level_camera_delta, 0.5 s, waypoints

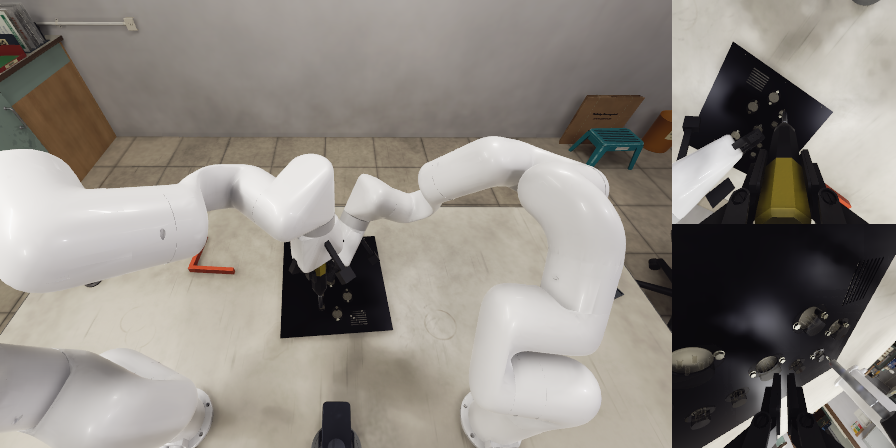R -15 754 488, -40 79 -47, 6 -49 -87, 6. L -38 593 394, 1 100 0, -79 1 -62, 33. Camera 806, 0 75 66, 100 0 0

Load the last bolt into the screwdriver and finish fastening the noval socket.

R500509500500500500502 L501505500500500500467
